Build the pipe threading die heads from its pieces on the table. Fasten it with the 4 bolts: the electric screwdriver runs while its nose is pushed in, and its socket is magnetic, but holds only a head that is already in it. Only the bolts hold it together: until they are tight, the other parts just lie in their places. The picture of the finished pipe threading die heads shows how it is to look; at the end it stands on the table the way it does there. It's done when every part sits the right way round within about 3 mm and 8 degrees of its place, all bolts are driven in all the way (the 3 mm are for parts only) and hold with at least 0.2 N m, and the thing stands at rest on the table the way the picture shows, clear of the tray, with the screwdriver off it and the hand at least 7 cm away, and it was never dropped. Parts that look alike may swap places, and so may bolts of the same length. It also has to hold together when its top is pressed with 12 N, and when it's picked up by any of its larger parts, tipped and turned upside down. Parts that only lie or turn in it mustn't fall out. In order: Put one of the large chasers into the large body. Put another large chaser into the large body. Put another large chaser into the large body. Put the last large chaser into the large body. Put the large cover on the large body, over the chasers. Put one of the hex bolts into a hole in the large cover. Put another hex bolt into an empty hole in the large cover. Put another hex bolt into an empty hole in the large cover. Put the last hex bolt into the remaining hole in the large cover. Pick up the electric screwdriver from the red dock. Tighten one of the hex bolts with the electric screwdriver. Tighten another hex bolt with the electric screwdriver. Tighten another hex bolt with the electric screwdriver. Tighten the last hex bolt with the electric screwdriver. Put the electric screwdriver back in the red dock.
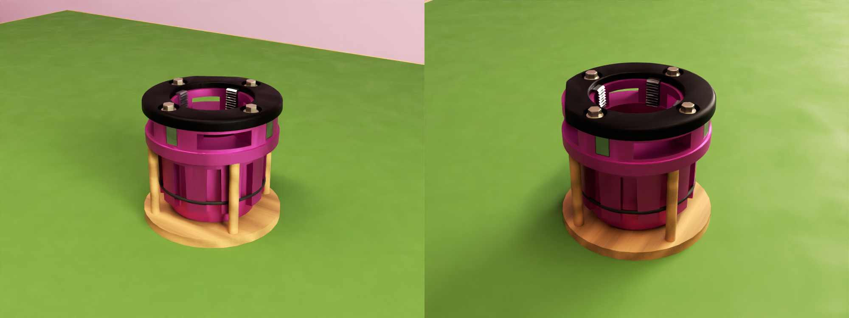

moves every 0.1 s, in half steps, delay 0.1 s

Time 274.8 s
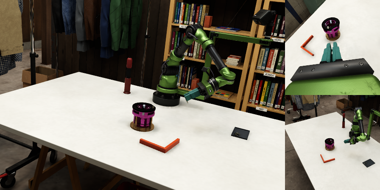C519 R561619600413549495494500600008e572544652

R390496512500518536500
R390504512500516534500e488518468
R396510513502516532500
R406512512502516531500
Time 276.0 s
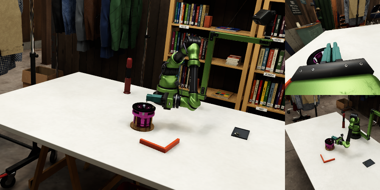C519 R517625606402502518518500598008e569558636

hold
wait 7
R500502500
R500504500
R500504500
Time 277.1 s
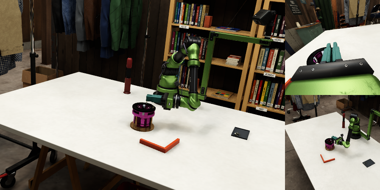C519 R517625606402502518518500598008e569558636

R500504498
hold
R500502500
hold
hold
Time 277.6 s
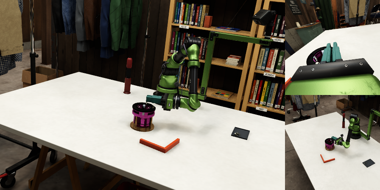C519 R517626606402502518518500598008e569558636

R500502500
hold
R500504500
R500504500
R500506500
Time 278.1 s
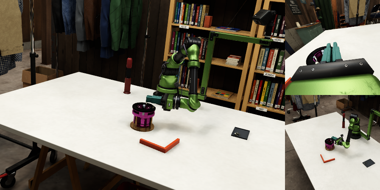C519 R517627606402502518518500598008e569559635

R500506500
R500506500
R500506500
R500506500
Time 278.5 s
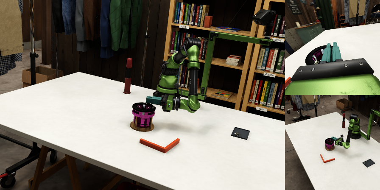C519 R517628606402502518518500598008e569559635

R500504500
R500504500
R500500500
hold
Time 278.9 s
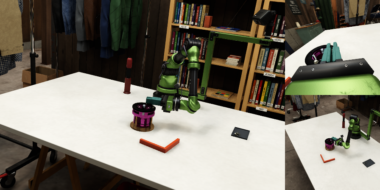C519 R517628606402501518518500598008e569560634

hold
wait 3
R500500500500500500515
R500500500500500500510
hold
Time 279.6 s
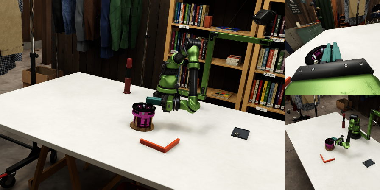C519 R517628606402502518518500598008e569560634

hold
hold
hold
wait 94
R502496498
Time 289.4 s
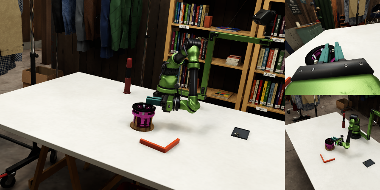C519 R517628606402502518518500598018e569560634

R502490498
R504486499
R510484499500502498500
R524484499499506494500
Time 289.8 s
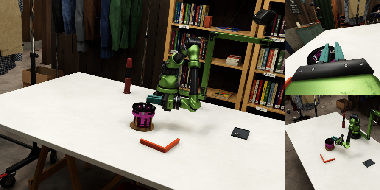C519 R518626605402502518518500598018e569559635

R538484499498510488514
R553486498496514483500
R566492500495518479500
R585500498491522473500
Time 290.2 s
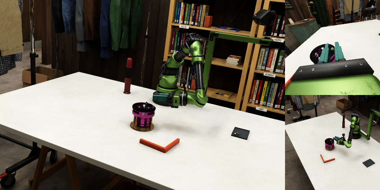C519 R528623605404513526527500596018e571556638

R597506498488526470500
R603508495488530470500
R606512493486530468500
R608516493484530470500e505516489
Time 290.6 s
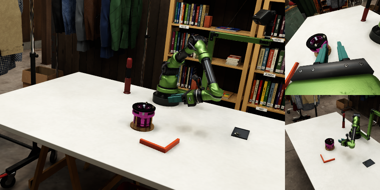C519 R549624604417536542545500589032e575557639

R610522493481530471500
R610526489479530471500
R610526488477528473500
R610524488477528475500
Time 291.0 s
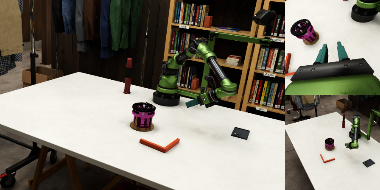C519 R576629602441562551566500576032e577562636

R610522488475530475500
R608524487473530476500
R606526487472530478500
R609528485472530478500
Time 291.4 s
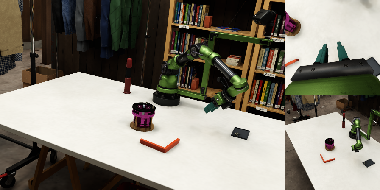C519 R597633600461578549579500562032e579565634

R607530483470528480500
R601532484470528484500
R590534487473526487500
R576536487477522489500
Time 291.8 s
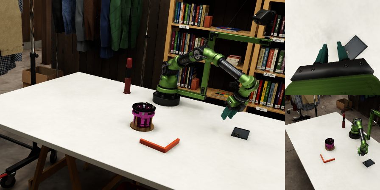C519 R620639597481591537590500544032e583568634

R560536489481516492500
R541530491485512494500
R525522493490508497500
R512516498494504497500
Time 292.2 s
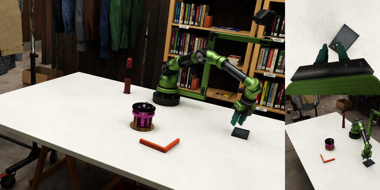C519 R631646595490596528594500534032e587571635

R504510499
R500504498
hold
hold
